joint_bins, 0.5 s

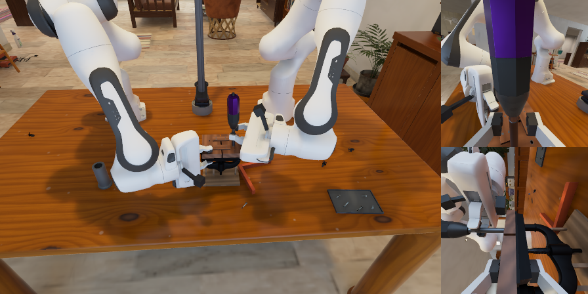R joints 1 41 20 116 81 80 -64, 496 15 133, -35 94 0, 0 0 -100, 34. L joints -22 27 30 129 72 85 34, 478 99 208, -33 -95 0, -94 33 8, 30. Camera 1118 3 669, -78 6 -63, 7 100 1

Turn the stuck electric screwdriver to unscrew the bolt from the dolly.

128 128 128 128 128 128 128 0 151 183 127 42 35 196 149 95
